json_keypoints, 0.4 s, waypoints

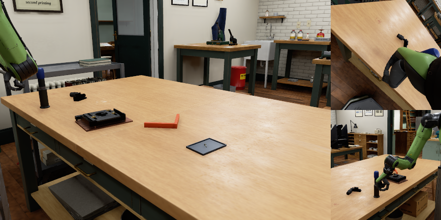R 381 -334 90, -14 21 -97, 19 -95 -24, 0, tips 18 41 106, 19 53 108, 7 44 70, -10 41 63. Base. Camera -1086 13 389, 71 -64 -29, -67 -74 -1
{"arm": {"points": [397.3, -359.4, 206.2, 378.7, -324.5, 92.5, 382.4, -343.6, 87.8], "thumb": [17.7, 40.7, 106.1], "index": [18.9, 53.4, 107.6], "middle": [6.6, 43.6, 70.4], "ring": [-9.8, 40.8, 63.4]}, "base": [0.0, 0.0, 0.000]}

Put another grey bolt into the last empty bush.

{"arm": {"points": [325.6, -359.0, 169.3, 290.9, -325.9, 58.8, 293.8, -345.1, 54.0], "thumb": [18.0, 41.5, 105.8], "index": [19.0, 52.4, 106.4], "middle": [6.6, 43.7, 70.7], "ring": [-9.8, 40.8, 63.5]}, "base": [0.1, 0.0, 0.000]}
